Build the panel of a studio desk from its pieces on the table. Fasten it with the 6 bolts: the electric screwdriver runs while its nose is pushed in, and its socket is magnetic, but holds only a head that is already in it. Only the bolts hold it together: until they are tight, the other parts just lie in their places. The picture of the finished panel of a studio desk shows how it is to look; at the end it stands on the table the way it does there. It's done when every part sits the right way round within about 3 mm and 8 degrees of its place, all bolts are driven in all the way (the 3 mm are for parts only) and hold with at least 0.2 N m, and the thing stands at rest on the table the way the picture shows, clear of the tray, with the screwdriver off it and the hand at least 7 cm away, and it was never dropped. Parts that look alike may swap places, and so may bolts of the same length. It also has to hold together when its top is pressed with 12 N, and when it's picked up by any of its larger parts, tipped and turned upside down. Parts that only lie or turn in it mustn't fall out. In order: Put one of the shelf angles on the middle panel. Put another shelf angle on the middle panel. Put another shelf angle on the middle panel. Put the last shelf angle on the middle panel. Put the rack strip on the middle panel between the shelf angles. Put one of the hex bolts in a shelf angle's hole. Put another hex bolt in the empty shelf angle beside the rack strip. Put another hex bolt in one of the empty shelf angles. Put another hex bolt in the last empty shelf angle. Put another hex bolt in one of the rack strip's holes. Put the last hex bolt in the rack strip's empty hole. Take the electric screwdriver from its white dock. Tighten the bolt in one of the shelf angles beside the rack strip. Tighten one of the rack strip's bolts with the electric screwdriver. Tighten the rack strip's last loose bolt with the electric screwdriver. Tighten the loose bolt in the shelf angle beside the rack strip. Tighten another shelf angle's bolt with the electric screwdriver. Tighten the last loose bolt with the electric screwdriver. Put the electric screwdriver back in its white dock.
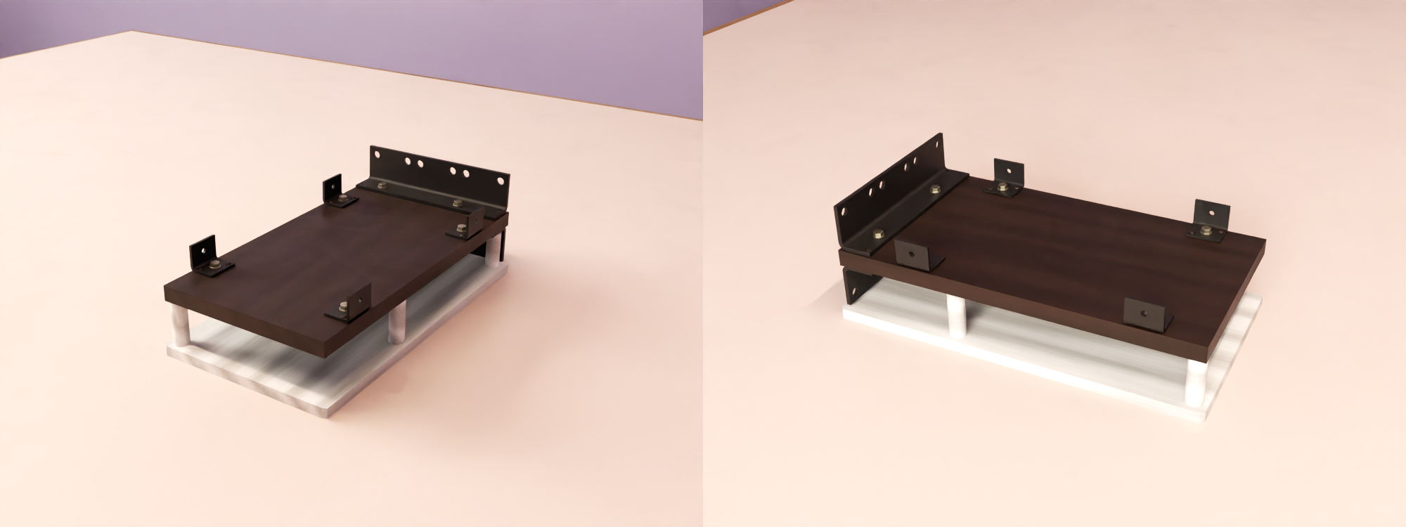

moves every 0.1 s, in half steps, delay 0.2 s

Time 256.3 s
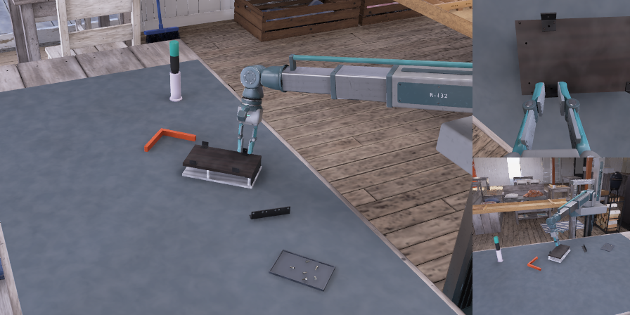C533 R512758668490595471404498527020e539700673

hold
hold
R500502500
R500502500500500500514
R500502500500500500509
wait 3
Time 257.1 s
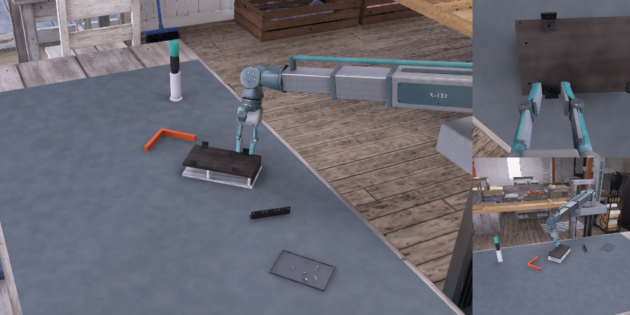C533 R512758668490595471404498527029e539700672

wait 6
R500498500
R500494502
R502488504500500500505
R504478508
R504470510500500500504
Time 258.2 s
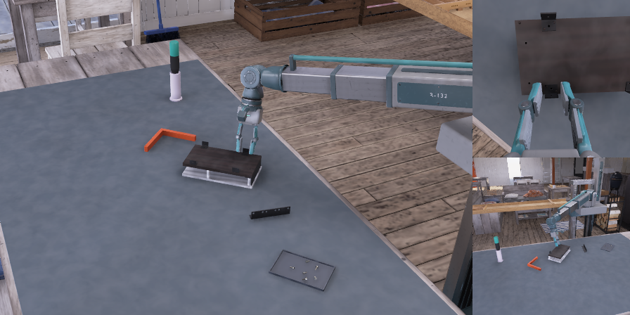C533 R512758668490595471404498527029e539700673

R504462510
R504460510
R502466510
R502476506
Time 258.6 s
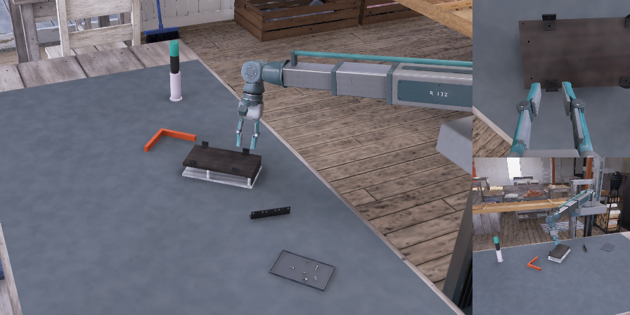C533 R512753669490595471404498527034e540696674

R500488504
R500494502
hold
hold
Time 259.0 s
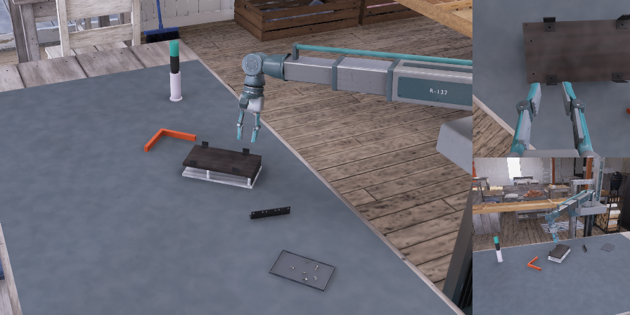C533 R513748670490595471404498527033e540691675

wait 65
R502500494500500500505
R504500486502498500500
R507498466504496500500
R511496444508496500500
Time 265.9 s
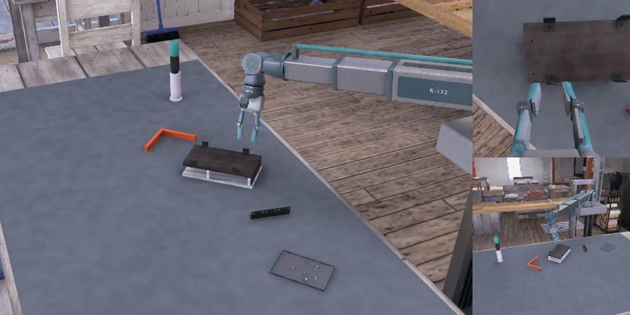C533 R513748670490595471404498527033e540691675

R516496420510494498509
R522496401512492498500
R526496389514490498503
R529494383514490498500
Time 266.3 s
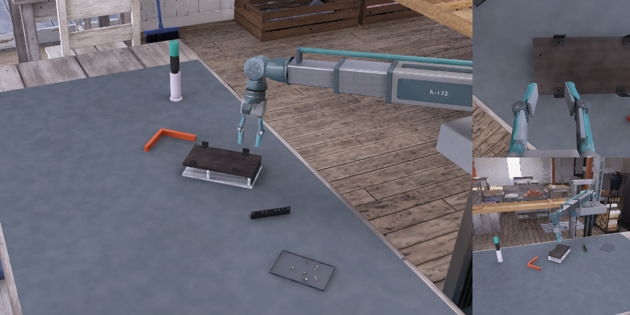C533 R515748660491597476403498524042e542690666

R531494381514490498504
R531496381514490498500
R529498383514490498503
R529498383514490498500
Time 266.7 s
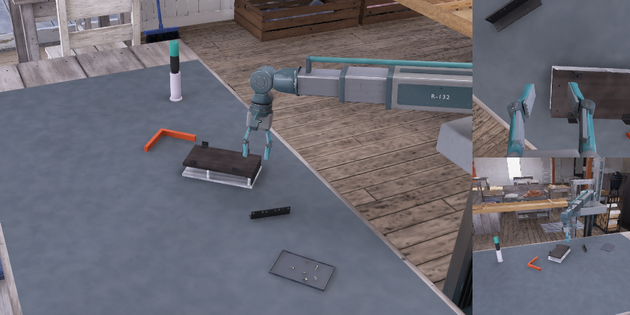C533 R520747640494598483402497518050e546688644

R527496383512490496503
R529496381512492496500
R527496385512492496503
R526496395512492498500
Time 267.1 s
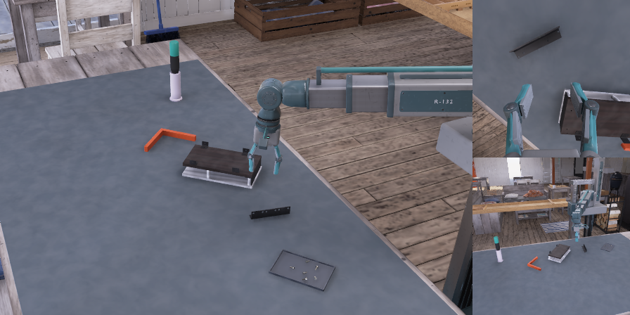C533 R525746619497600491401498512058e551687623

R520496416510492498500
R515498440
R507500466
R504500484
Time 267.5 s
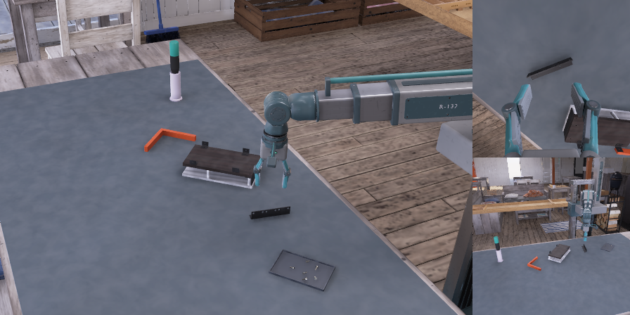C533 R529746602498600498400499508061e554686604

R500500494500500498500
hold
R500500500
hold
